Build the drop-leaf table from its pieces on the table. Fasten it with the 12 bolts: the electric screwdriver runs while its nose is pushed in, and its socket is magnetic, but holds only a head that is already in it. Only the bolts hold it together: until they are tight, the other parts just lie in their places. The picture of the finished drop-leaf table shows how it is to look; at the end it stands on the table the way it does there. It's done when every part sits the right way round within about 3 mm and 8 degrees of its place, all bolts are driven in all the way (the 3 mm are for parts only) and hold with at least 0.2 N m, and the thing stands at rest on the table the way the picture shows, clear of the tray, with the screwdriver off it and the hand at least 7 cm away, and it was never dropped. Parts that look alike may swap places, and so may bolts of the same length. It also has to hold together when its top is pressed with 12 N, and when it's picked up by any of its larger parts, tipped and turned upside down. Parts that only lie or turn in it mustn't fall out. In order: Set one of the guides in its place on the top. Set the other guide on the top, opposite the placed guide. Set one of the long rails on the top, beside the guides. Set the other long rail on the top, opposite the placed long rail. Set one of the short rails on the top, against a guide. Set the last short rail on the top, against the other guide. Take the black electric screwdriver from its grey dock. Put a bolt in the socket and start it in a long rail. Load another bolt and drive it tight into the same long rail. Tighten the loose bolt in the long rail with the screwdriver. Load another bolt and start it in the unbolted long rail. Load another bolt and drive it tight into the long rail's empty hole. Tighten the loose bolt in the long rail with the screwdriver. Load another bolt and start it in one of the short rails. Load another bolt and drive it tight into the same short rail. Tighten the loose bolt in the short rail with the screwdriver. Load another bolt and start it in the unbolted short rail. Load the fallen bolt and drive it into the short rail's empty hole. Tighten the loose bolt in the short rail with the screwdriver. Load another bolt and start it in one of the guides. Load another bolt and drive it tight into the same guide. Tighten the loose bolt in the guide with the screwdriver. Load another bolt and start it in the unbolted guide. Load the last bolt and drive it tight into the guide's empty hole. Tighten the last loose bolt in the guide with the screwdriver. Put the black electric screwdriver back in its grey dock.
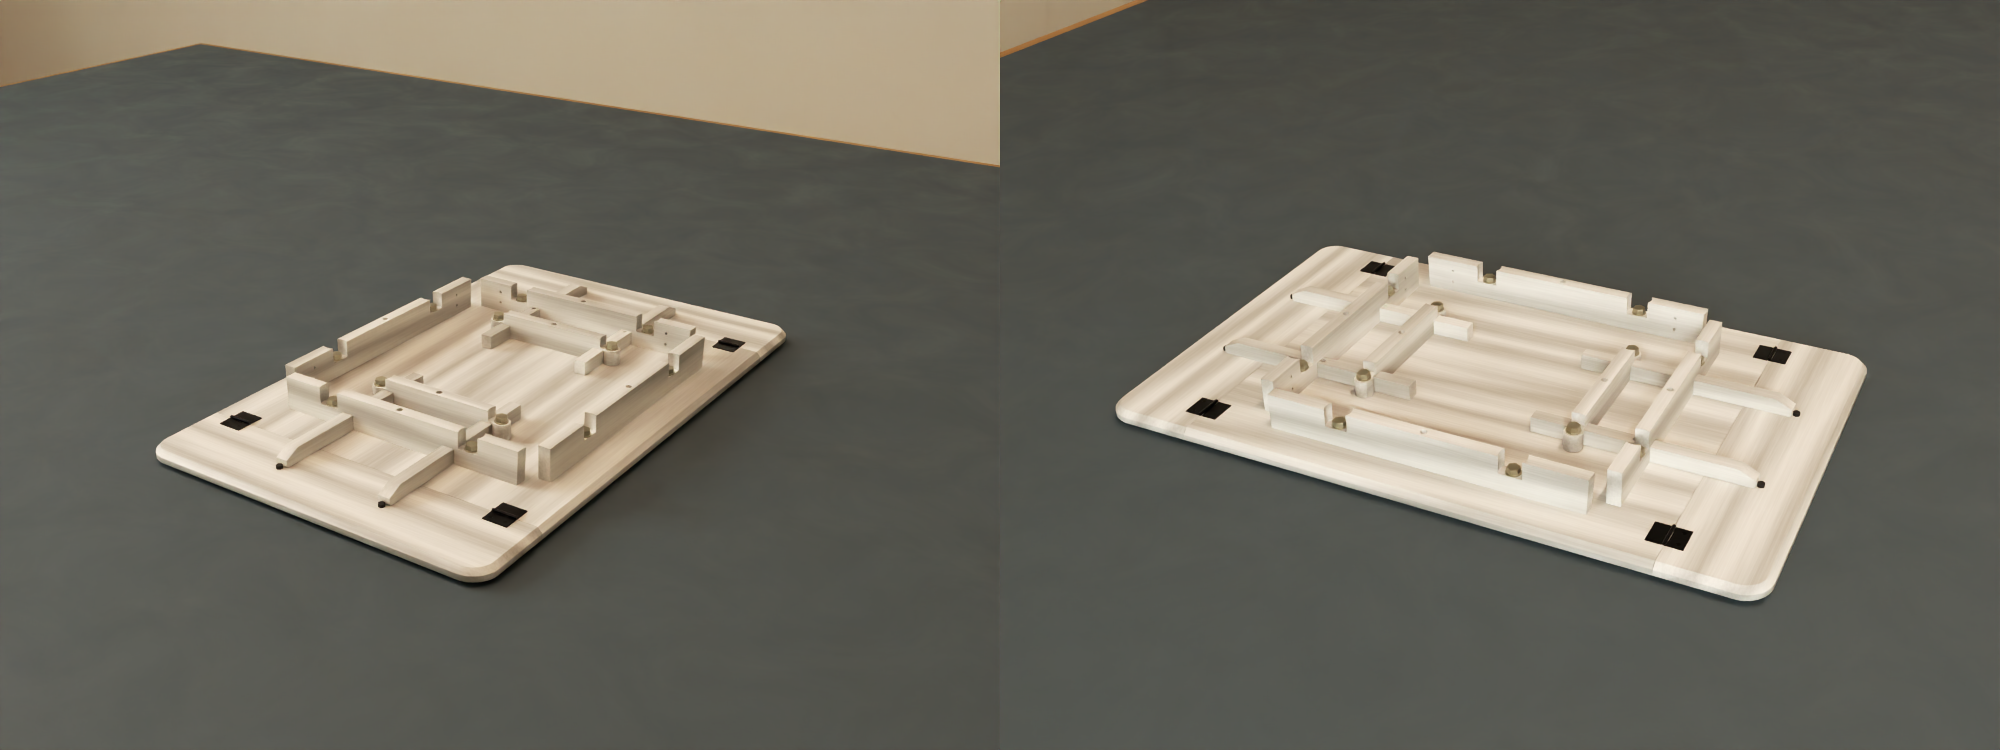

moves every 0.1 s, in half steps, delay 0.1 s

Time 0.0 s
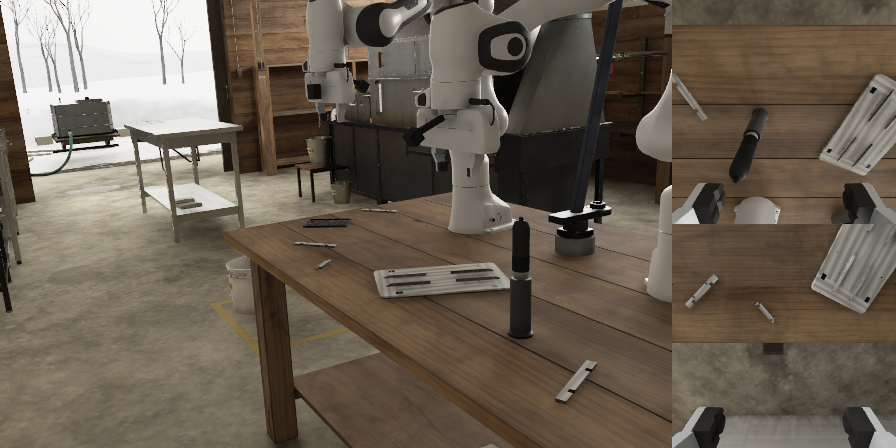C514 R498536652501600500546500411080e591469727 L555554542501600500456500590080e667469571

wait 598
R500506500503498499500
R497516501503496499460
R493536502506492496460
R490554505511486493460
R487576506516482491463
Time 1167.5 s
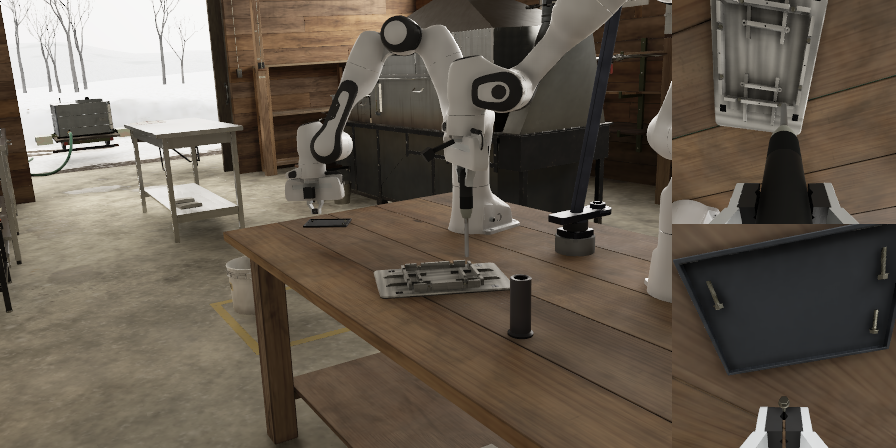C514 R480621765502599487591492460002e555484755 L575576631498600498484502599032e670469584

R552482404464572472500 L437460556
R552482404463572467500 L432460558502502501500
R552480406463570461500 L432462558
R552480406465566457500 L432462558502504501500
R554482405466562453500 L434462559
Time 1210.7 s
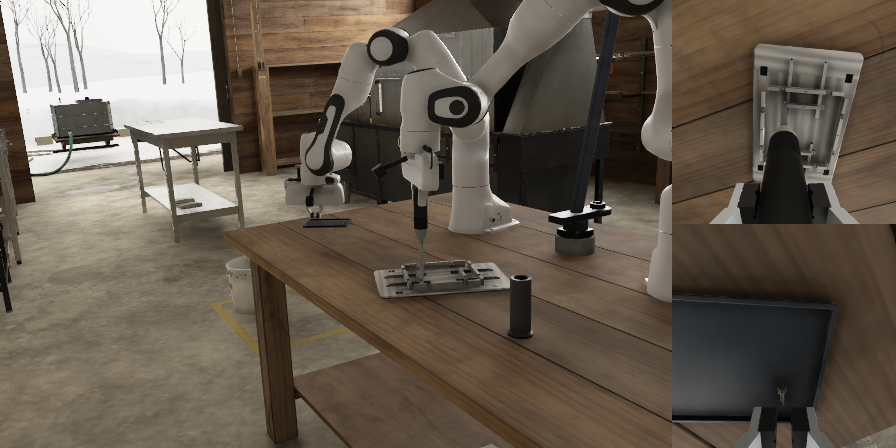C514 R477629787497600501401497513009e545492752 L545582608496600499489501599032e648475578

hold
R500500500
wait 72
R500502500 L500502500
R500508500 L500504500
R502512501 L500506500
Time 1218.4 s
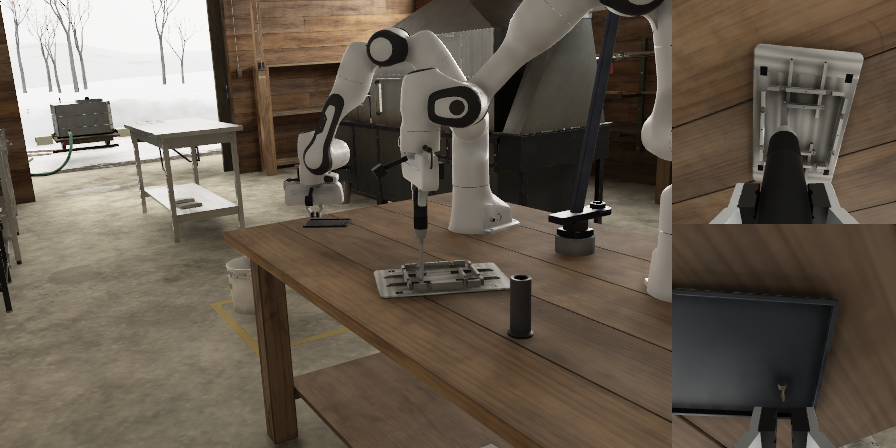C514 R477628788499600500401499513009e545492751 L545582608496600499489501599032e648475578

R502512501500498500500 L500508500
R500510500 L500508500
hold
R500504500
R500504500
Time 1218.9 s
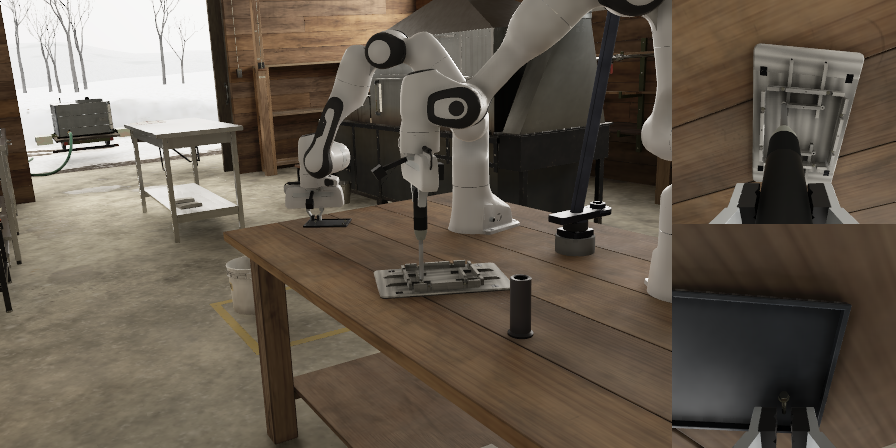C514 R478631788500600500401499512009e543494752 L545583608497600499489501599032e647475578

hold
R500502500
L501504498
L501500498
L500498500
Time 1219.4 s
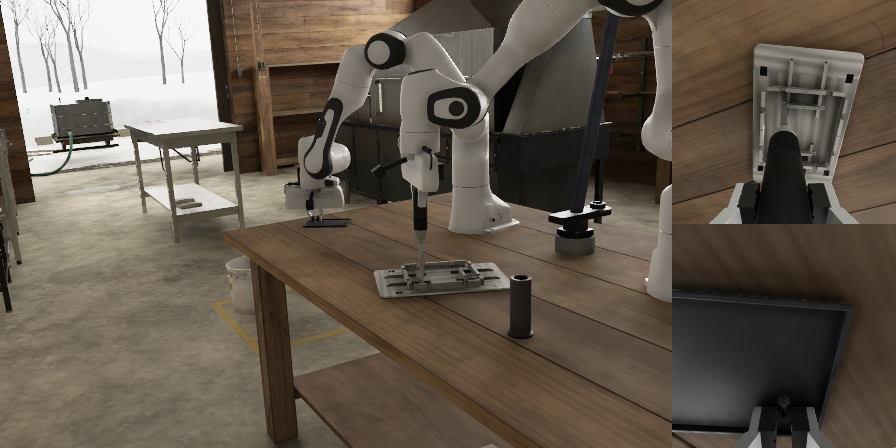C514 R478632788499600500401499512009e543494752 L545583608496600499489501599032e647475578

hold
L500500500
hold
hold
hold
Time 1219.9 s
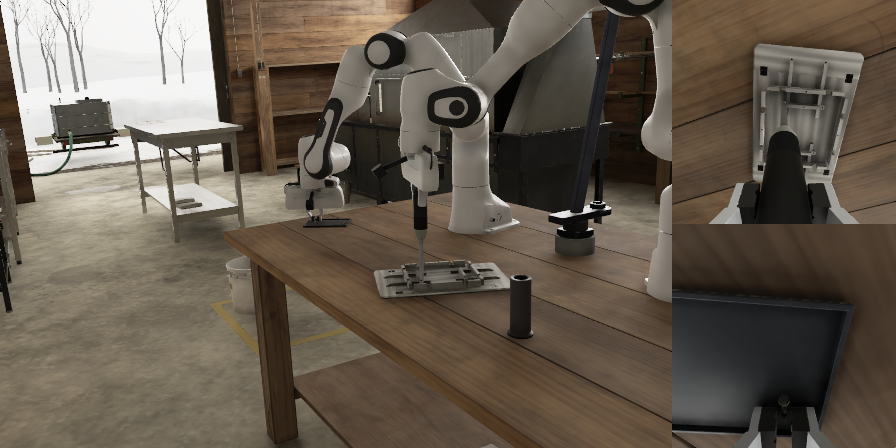C514 R478632788499600500401499512009e543494752 L545582608496600499489501599032e648475577

hold
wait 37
R500500500500500500491 L500498500
L500490500
L500482500
L500476500
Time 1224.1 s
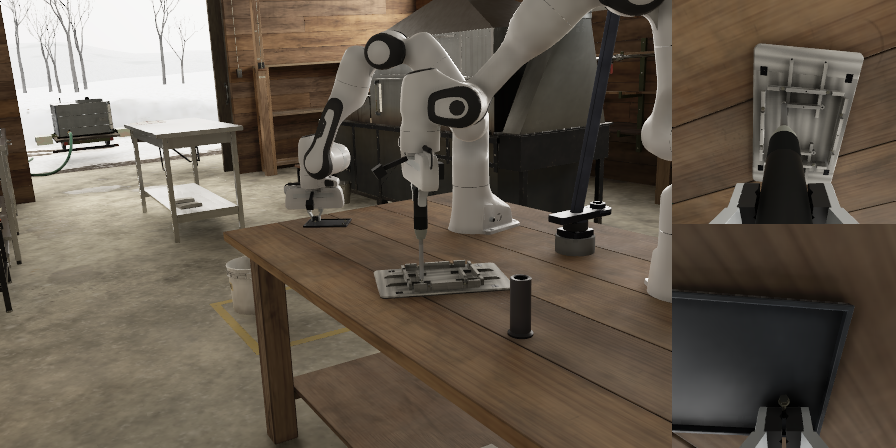C514 R478632788499600500401499512002e543494752 L545582608496600499489500599032e648475578

L500478500
L500486500
hold
L500498500
hold
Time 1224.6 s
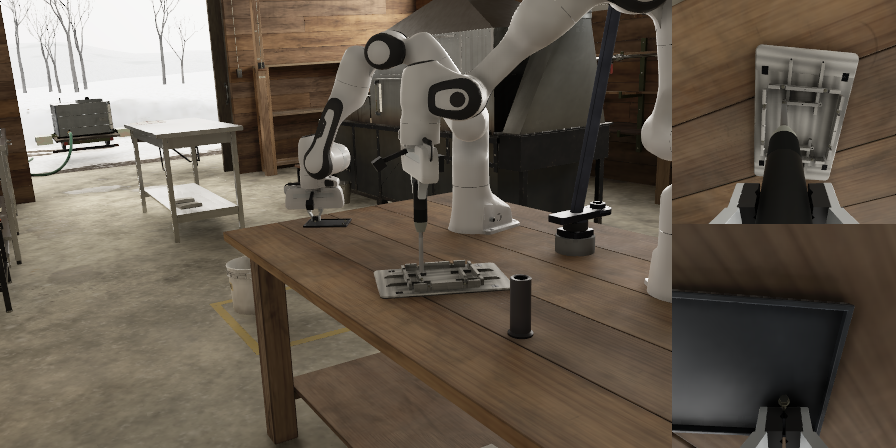C514 R478632788499600500401499512002e543494752 L545578608496600499489501599032e650474578

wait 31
R500498500 L499496502
R500492500 L499492504
R501482498 L498486512
R501468498498500499500 L495478526
R503462491496500499500 L490472545
R511462476492498499500 L485466563
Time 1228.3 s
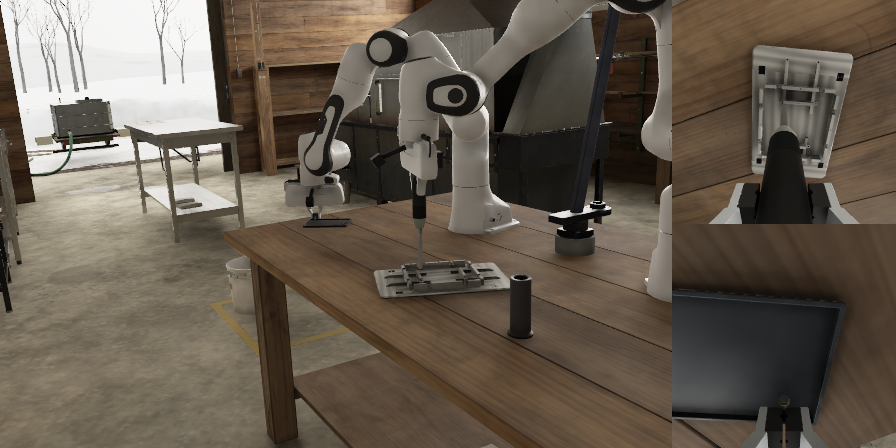C514 R478628787499600500401499512002e545492751 L545575611496600499489500599032e650474578

R520468456484496498500 L484466577
R532474437476496495500 L483462586
R538482420470496495500 L483464587
R542488409467494496500 L482462589
R545490406465494496500 L483464592
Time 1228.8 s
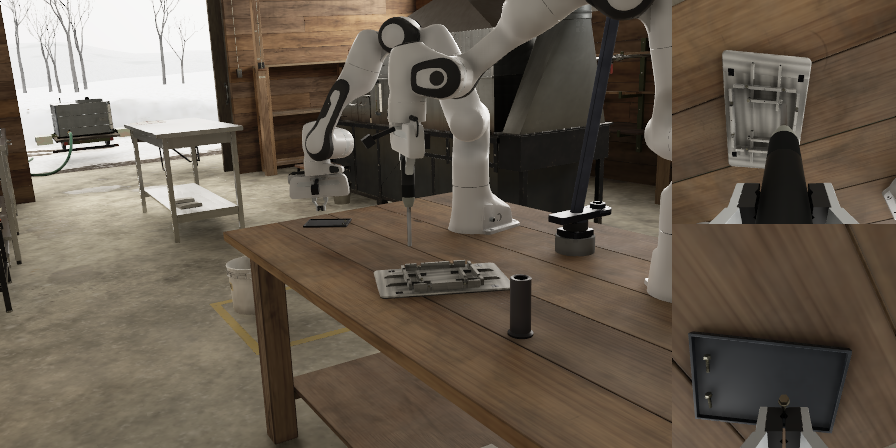C514 R484620774501599484400503509002e554484750 L540566630496600499489501599032e645477582

R546488404463494497500 L481464591
R547488407463494497500 L480464589
R547488407463494497500 L480464589
R547488407463494497500 L482468583
R545488406463494497500 L486478574
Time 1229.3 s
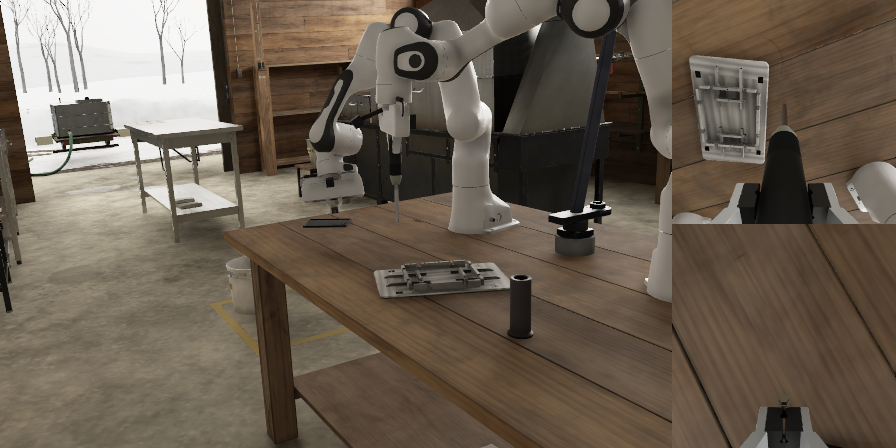C514 R496617749505589454400506501002e561479749 L535557655497600499489501599032e635483589

R546490404463494497500 L487490557
R546490404462494499500 L492502540
R544488405462496499500 L494510521
R544486405462496499500 L499512508
R546486404464496499500 L499508502
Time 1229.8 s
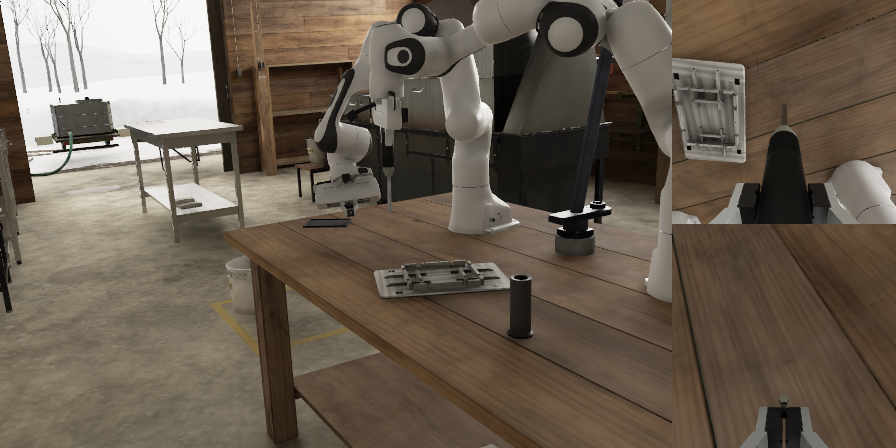C514 R508614724509569428400507494002e564477746 L533555668496600499489501599032e629490595

R545486406464496499500e490506503 L500502500
R545488406462496499500
R547488407461498501500
R547486407463498501500
R545486408464498499500
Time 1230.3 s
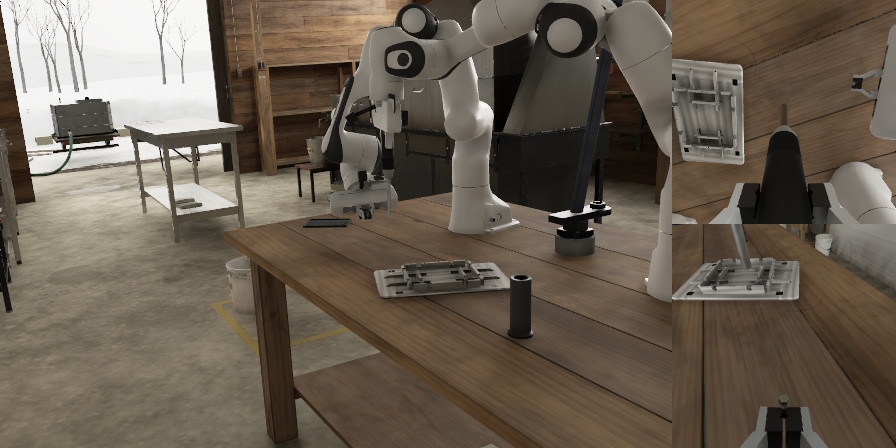C514 R521610699511542410401503489002e561479746 L533556668496600499489501599032e629490595

R540488410466498500500
R538490414470498500500
R533494423477500500500
R522500434485500501500e470522500
R515502448
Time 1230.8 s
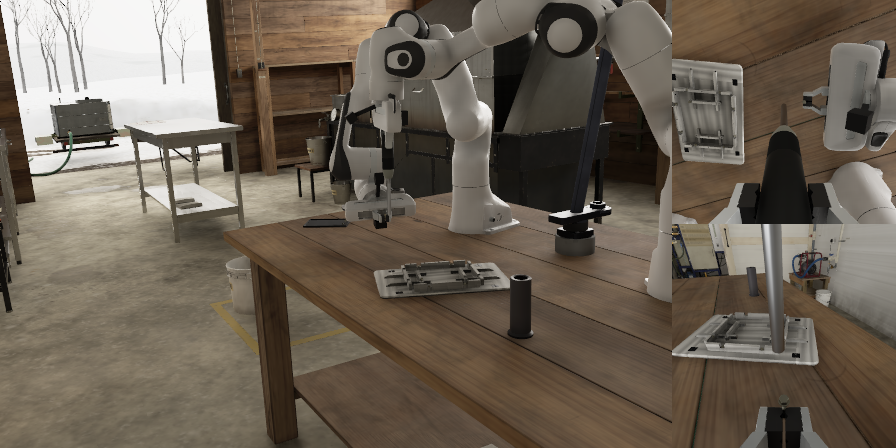C514 R531607676513516402401499487002e552484745 L533556668496600499489501599032e629490595

R506502466498500499500
R502504482
R500502494
hold
hold
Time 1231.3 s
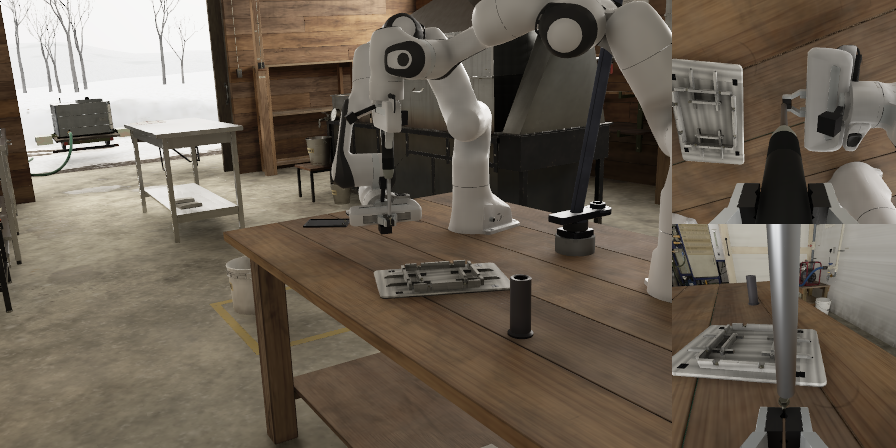C514 R533608667513513402401499487002e549487744 L533556668496600499489501599032e629490595

R500500500
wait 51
L501500498
L501504496
L501508496
hold
hold
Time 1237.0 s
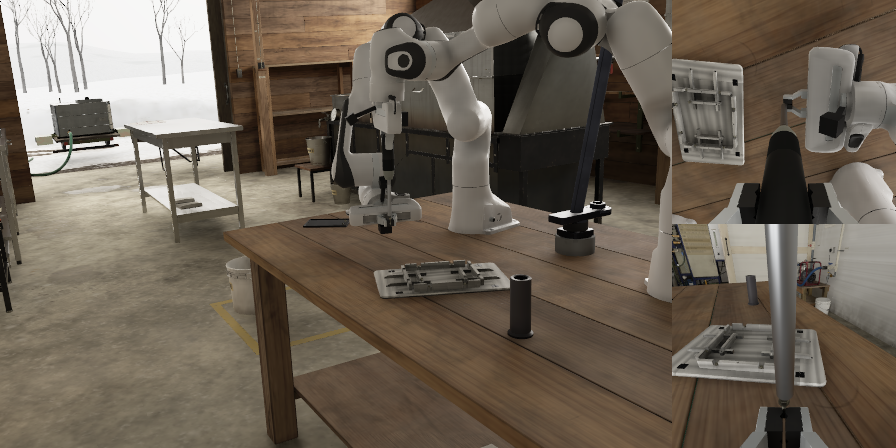C514 R533608667512513402401499487002e549487744 L533558668496600499489501599032e629490595

hold
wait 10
L500502500
L500510500
L500514500
L500516500
